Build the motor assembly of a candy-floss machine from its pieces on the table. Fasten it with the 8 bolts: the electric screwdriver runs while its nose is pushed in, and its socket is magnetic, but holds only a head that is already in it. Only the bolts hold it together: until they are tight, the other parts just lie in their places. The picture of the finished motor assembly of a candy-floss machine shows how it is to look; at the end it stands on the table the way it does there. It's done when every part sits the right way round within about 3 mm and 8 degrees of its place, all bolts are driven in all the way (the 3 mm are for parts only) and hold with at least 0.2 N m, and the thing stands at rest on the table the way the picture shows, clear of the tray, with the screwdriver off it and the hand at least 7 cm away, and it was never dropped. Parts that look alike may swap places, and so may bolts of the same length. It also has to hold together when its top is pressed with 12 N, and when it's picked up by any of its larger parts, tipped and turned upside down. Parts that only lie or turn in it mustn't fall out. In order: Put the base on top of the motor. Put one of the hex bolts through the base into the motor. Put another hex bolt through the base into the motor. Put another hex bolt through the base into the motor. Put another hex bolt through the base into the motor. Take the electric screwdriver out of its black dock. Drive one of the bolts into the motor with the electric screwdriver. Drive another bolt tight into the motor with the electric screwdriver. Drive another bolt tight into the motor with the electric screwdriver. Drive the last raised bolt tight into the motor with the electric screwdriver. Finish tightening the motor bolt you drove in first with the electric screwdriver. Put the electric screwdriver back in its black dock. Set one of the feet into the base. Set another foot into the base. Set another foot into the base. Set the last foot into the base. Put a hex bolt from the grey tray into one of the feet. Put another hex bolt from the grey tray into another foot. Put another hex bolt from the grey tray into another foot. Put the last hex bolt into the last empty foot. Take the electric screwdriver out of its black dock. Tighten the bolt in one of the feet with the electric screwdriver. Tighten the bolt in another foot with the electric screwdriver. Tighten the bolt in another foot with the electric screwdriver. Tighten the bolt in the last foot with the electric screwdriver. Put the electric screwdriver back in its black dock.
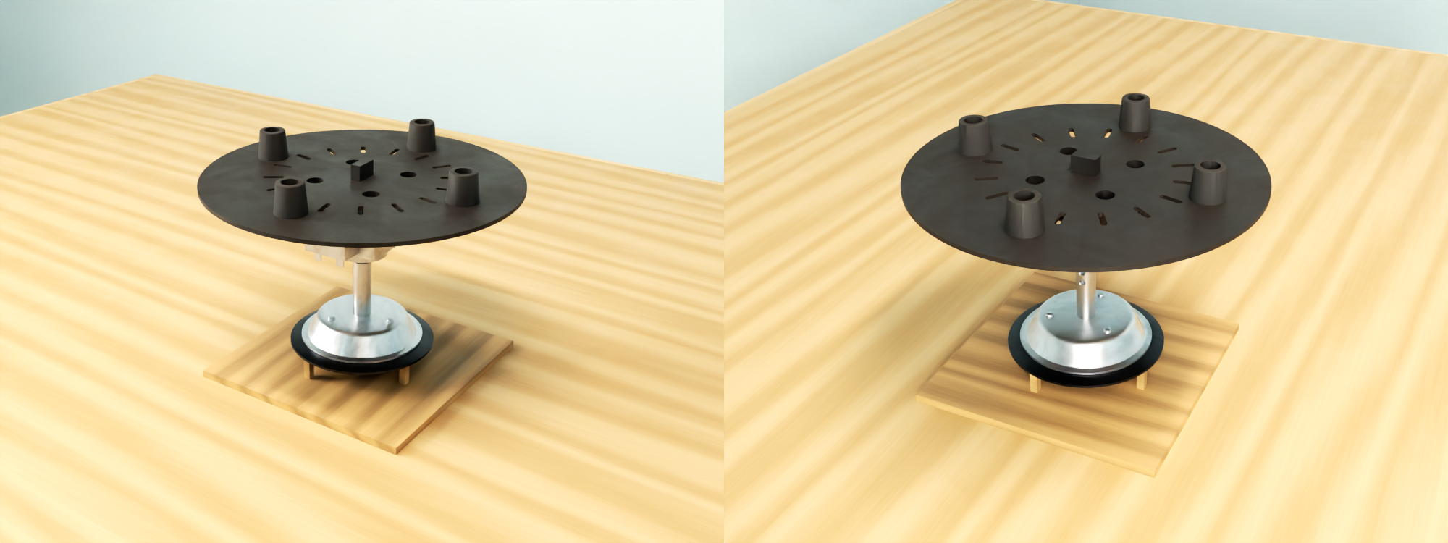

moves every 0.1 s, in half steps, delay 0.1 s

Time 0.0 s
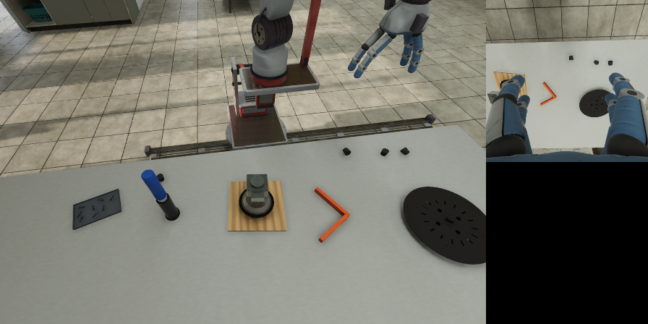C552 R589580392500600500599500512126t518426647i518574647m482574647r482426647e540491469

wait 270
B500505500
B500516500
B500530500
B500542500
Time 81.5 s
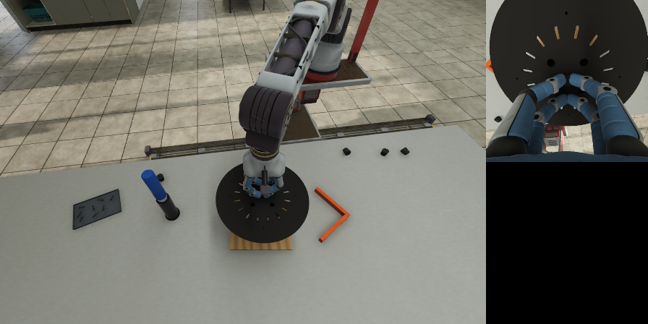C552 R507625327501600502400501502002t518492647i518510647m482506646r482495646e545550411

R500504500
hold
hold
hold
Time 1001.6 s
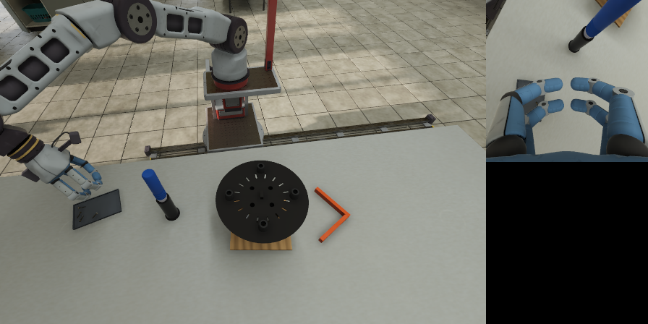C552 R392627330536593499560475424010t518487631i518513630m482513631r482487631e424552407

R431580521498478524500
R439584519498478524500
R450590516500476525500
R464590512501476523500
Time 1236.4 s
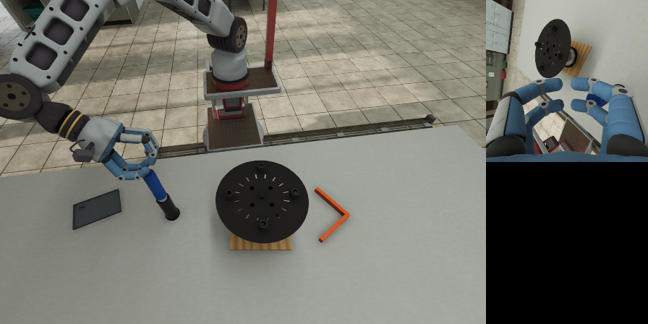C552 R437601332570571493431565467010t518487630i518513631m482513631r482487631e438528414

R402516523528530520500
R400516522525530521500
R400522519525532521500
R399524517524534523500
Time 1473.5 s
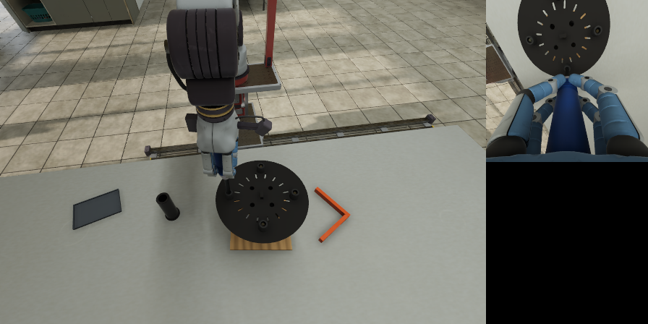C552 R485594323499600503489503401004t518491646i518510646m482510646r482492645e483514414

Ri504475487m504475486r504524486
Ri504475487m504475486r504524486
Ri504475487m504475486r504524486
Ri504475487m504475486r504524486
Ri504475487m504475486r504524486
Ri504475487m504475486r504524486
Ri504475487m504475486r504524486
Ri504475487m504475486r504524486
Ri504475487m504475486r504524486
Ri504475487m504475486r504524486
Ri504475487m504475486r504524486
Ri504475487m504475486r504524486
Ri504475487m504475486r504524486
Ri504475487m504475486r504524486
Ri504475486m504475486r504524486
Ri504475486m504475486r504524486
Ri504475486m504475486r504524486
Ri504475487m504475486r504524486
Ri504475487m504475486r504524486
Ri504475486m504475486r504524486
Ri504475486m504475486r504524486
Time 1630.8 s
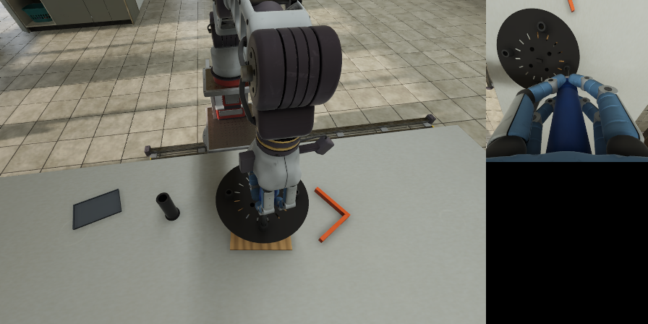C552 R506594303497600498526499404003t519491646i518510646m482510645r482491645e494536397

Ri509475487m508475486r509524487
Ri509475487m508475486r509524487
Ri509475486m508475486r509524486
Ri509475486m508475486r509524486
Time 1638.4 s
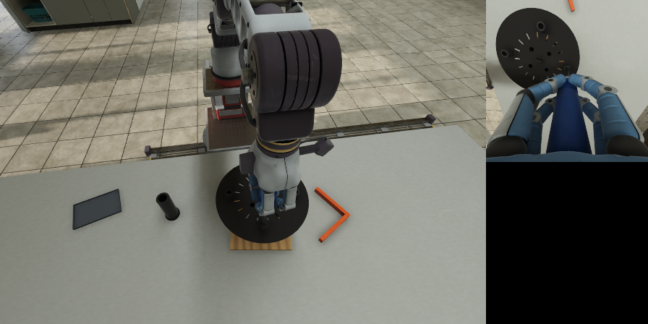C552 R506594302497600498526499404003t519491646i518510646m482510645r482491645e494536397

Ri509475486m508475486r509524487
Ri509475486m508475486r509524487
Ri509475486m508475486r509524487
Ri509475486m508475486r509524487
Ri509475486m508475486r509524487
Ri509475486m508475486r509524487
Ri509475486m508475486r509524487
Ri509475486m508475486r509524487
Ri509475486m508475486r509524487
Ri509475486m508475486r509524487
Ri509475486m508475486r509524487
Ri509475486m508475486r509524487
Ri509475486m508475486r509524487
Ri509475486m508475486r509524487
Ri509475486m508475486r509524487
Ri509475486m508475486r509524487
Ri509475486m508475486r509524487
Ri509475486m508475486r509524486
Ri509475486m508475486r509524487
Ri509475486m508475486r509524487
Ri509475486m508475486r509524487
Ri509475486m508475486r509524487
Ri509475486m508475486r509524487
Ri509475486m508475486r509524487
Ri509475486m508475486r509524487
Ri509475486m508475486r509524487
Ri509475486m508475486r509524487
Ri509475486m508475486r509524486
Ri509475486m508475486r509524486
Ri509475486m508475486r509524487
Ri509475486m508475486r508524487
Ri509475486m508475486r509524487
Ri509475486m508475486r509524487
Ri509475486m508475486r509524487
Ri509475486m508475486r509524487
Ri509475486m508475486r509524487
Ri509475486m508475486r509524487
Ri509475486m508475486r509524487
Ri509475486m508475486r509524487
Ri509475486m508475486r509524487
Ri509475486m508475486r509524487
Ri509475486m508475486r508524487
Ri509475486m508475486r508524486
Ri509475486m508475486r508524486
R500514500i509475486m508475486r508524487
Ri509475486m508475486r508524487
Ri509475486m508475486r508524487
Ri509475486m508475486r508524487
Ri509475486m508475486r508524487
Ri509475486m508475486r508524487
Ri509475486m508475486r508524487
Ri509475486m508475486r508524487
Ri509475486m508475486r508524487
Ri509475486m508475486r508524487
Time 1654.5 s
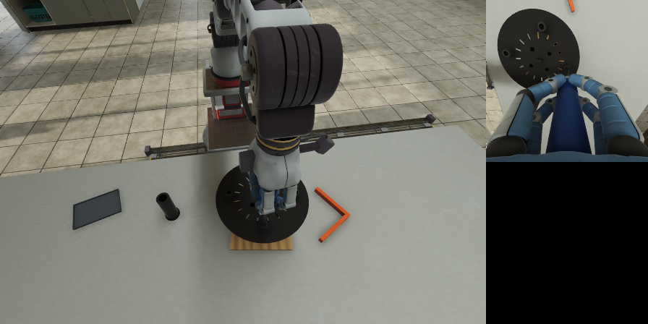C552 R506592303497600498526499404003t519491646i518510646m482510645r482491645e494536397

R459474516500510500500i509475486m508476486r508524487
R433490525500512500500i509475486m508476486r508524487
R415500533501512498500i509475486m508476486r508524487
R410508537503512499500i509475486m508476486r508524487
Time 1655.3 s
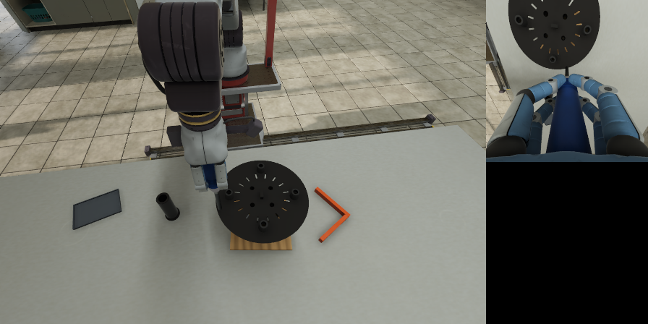C552 R475592314498600499510499401003t518491646i518510646m482510645r482491645e477518410

R404522540500508500500i509475486m508476486r508524487
R404522540500510500500i509475486m508476486r508524487
R406524537502510501500i509475486m508476486r508524486
R407526535502510501500i509475486m508476486r508524486
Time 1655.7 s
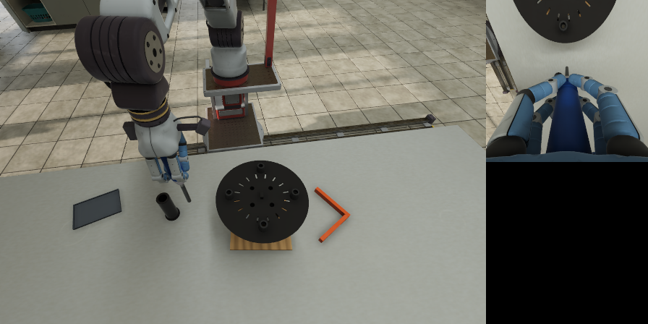C552 R454597323499600499504499400003t518491646i518510646m482510645r482491645e468514415

R418524532500510500500i509475486m508476486r508524486
R434520527500512500500i509475486m508476486r508524487
R455518518500510500500i509475486m508476486r508524487
R472518514501510498500i509475486m508476486r508524486
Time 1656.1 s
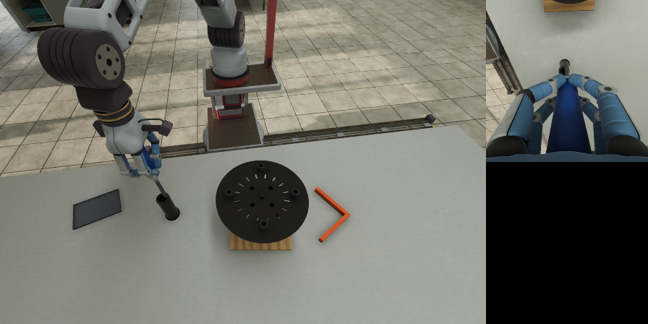C552 R437602329499600500495500400003t518491646i518510646m482510645r482491645e461513417

R487510507i509475486m508476486r508524486
Ri509475486m508476486r508524486
R500498500i509475486m508476486r508524486
Ri509475486m508476486r508524486
Ri509475486m508476486r508524486
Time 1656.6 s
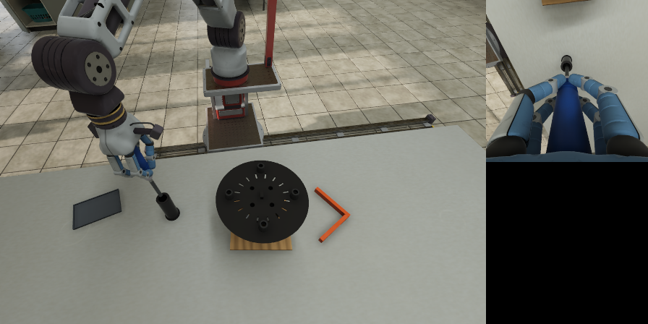C552 R435604330500600500492500400003t518491646i518510646m482510645r482491645e460514417

Ri509475486m508476486r508524486
Ri509475486m508476486r508524486
Ri509475486m508476486r508524486
Ri509475486m508476486r508524486
Ri509475486m508476486r508524486
Ri509475486m508476486r508524486
Ri509475486m508476486r508524486
Ri509475486m508476486r508524486
Ri509475486m508476486r508524486
Ri509475486m508476486r508524486
Ri509475486m508476486r508524486
Ri509475486m508476486r508524486
Ri509475486m508476486r508524486
Ri509475486m508476486r508524486
Ri509475486m508476486r508524486
Ri509475486m508476486r508524486
Ri509475486m508476486r508524486
Ri509475486m508476486r508524486
Ri509475486m508476486r508524486
Ri509475486m508476486r508524486
Ri509475486m508476486r508524486
Ri509475486m508476486r508524486
Ri509475486m508476486r508524486
Ri509475486m508476486r508524486
Ri509475486m508476486r508524486
Ri509475486m508476486r508524486
Ri509475486m508476486r508524486
Ri509475486m508476486r508524486
Ri509475486m508476486r508524486
Ri509475486m508476486r508524486
Ri509475486m508476486r508524486
Ri509475486m508476486r508524486
Ri509475486m508476486r508524486
Ri509475486m508476486r508524486
Ri509475486m508476486r508524486
Ri509475486m508476486r508524486
Ri509475486m508476486r508524486
Ri509475486m508476486r508524486
Ri509475486m508476486r508524486
Ri509475486m508476486r508524486
Ri509475486m508476486r508524486
Ri509475486m508476486r508524486
Ri509475486m508476486r508524486
R500500500i509475486m508476486r508524486
R500508500i509475486m508476486r508524486
R501518503i509475486m508476486r508524486
R501524503i509475486m508476486r508524486
R500528500i509475486m508476486r508524486
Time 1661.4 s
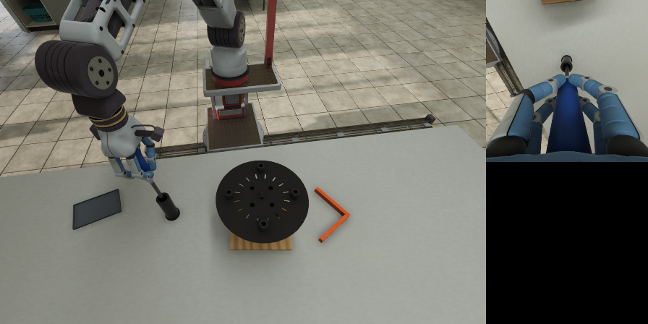C552 R435607331500600500492500400003t518491646i518510646m482510645r482491645e460514416

R500536500i509475486m508476486r508524486
R499544502499500502500i509475486m508476486r508524486
R501548503i509475486m508476486r508524486
R501548503i509475486m508476486r508524486
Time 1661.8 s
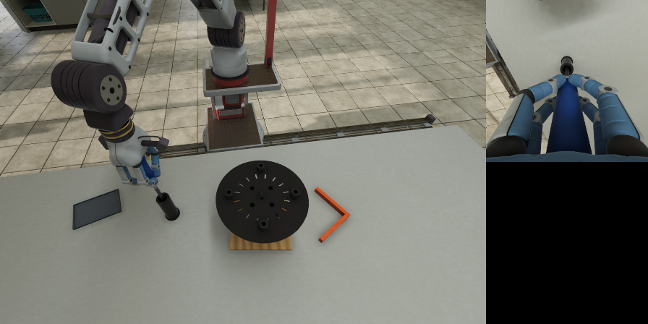C552 R435616331499600500492500400003t518491646i518510646m482510645r482491645e459517414

R502550501i509475486m508476486r508524486
R502548501i509475486m508476486r508524486
R502538501i509475486m508476486r508524486
R502528501i509475486m508476486r508524486
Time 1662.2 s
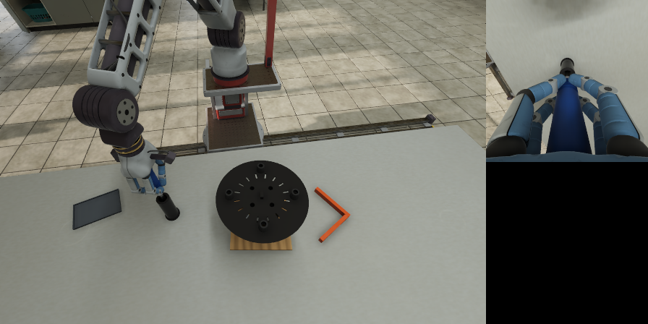C552 R435627331499600500492500400003t518491646i518510646m482510645r482491645e459520411

R500516500i509475486m508476486r508524486
Ri509475486m508476486r508524486
Ri509475486m508476486r508524486
Ri509475486m508476486r508524486
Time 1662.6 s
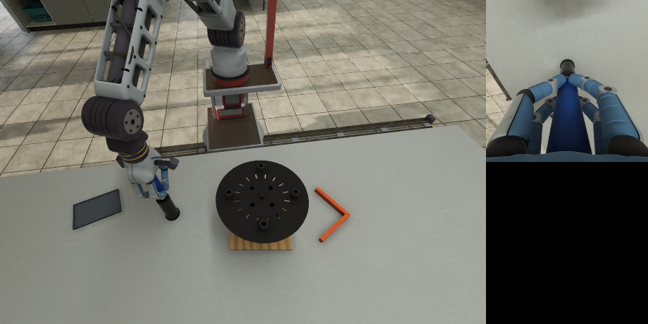C552 R435630331499600500492500400003t518491646i518510646m482510645r482491645e458521410

Ri509475486m508476487r508524487
Ri509475486m508476487r508524487
Ri509475486m508476486r508524486
Ri509475486m508476486r508524486
Ri509475486m508476486r508524486
R500504500i509475486m508476486r508524486
R500508500i509475486m508476486r508524486
R500510500i509475486m508476486r508524486
R498510499i509475486m508476486r508524486
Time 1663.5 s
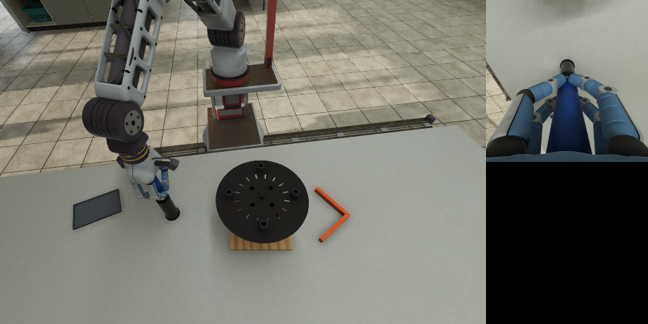C552 R435632331499600500492500400003t518491646i518510646m482510645r482491645e458522410

R498510499i509475486m508476486r508524486
R500508500i509475486m508476486r508524486
R500504500i509475486m508476486r508524486
R500504500i509475486m508476486r508524486
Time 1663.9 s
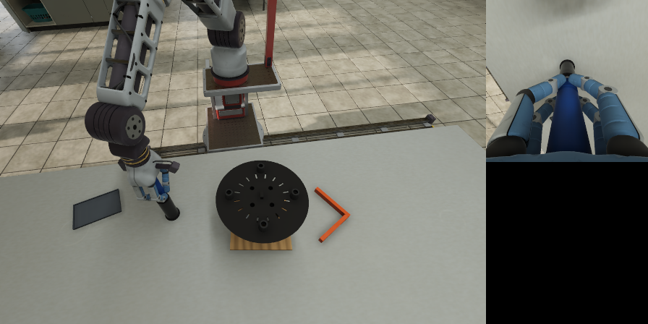C552 R435634331499600500492500400003t518491646i518510646m482510645r482491645e458523409

Ri509475486m508476486r508524486
R502500501i509475486m508476486r508524486
Ri509475486m508476486r508524486
Ri509475486m508476486r508524486
Ri509475486m508476486r508524486
Ri509475486m508476487r508524487
Ri509475486m508476487r508524487
Ri509475486m508476486r508524486
R502502501t498512494i505481491m505482491r505518491
Rt499504499i502494498m502495498r502505498
Rt500499500i500501500m500501500r500499500
hold
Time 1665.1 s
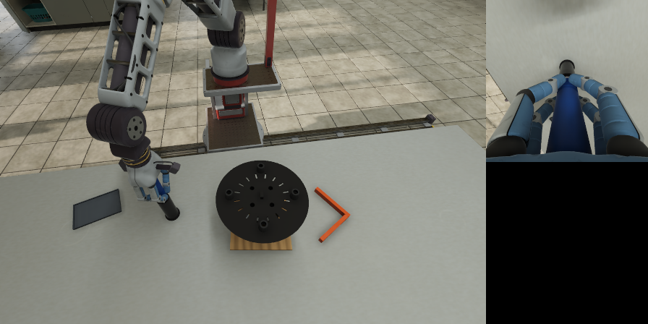C552 R435634331499600500492500400006t519490646i518512646m482511646r482490646e458523409

Rt500499500i500501500m500501500r500499500
Rt499499500m500501500r500499500
Rt499496500i500503500m500504500r500496500
Rt499491500i500508500m500509500r500491500
Rt499486500i500514500m500514500r500485500
Rt500486500i500517499m500518500r500482500
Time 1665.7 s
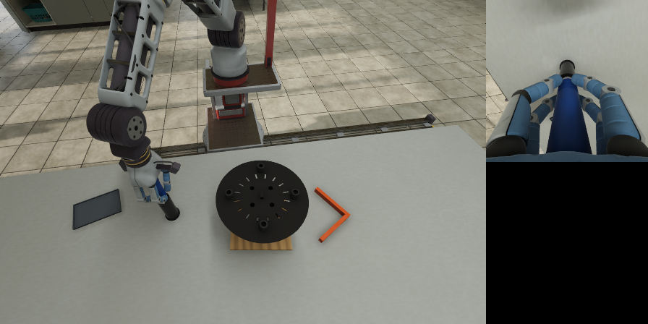C552 R435634331499600500492500400022t518481646i518519646m482519646r482482646e458523409

Rt500488501i500513500r500487501
Rt500491501i500509501m500510501r500490501
Ri500504501m500504501r500495501
Rt500497500m500501501
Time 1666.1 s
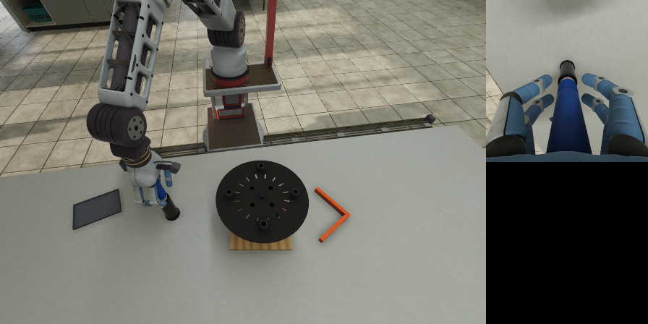C552 R435634331499600500492500400049t518468647i518532647m482533647r482468647e458523409

hold
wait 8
R500498500
R500484500
R500466500
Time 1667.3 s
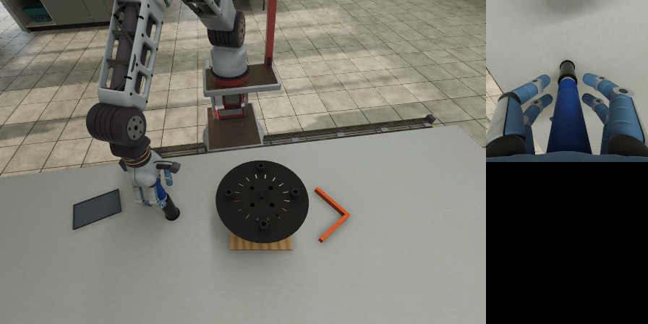C552 R435633331499600500492500400050t518467647i518532647m482533647r482467647e458522409

R499448502
R500440500
R499434497
R499438497
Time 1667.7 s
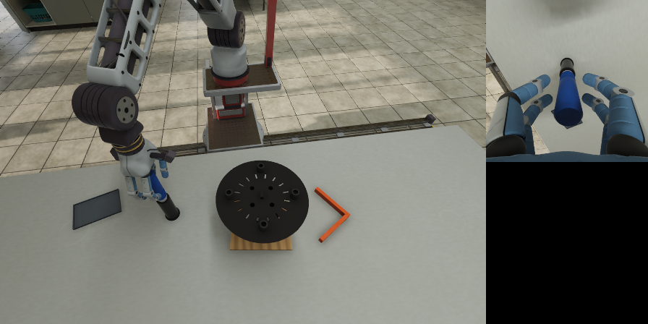C552 R435620331499600500492500400050t518467647i518532647m482533647r482467647e459517413

R499436497
R500442500
R500454500
R500470500
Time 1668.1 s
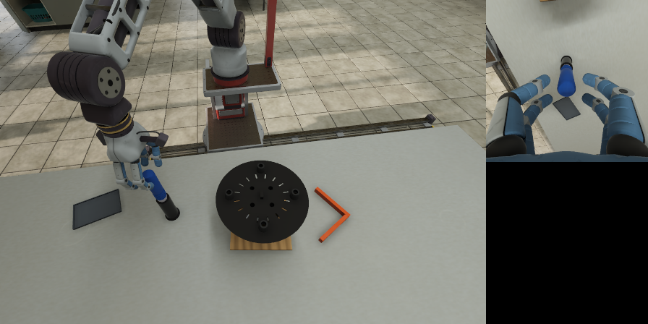C552 R435608331499600500492499400050t518467647i518532647m482533647r482467647e460514417

R500486500
hold
hold
hold
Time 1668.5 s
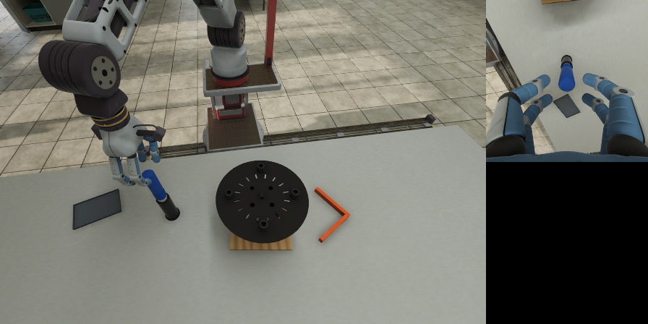C552 R435606331499600500492500400050t518467647i518532647m482533647r482467647e460513417

hold
hold
hold
hold
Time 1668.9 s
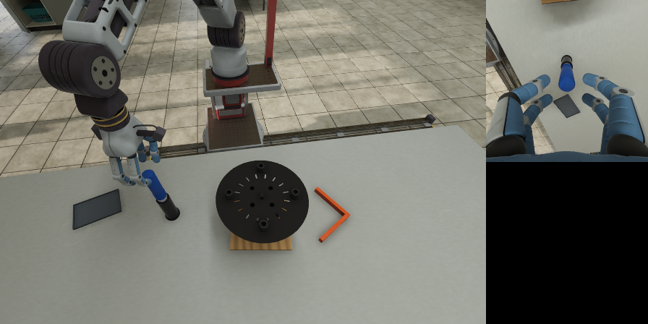C552 R435606331499600500492500400050t518467647i518532647m482533647r482467647e460514417

hold
hold
hold
hold
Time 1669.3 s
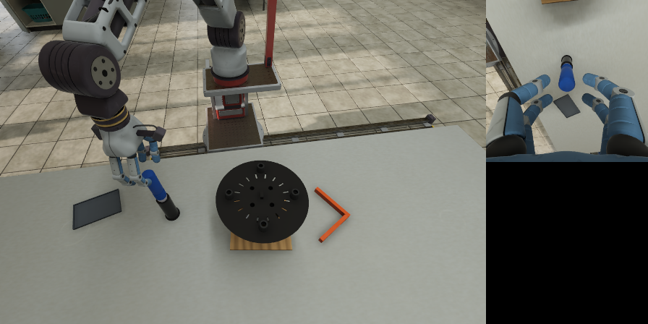C552 R435606331499600500492500400050t518467647i518532647m482533647r482467647e460514417

done
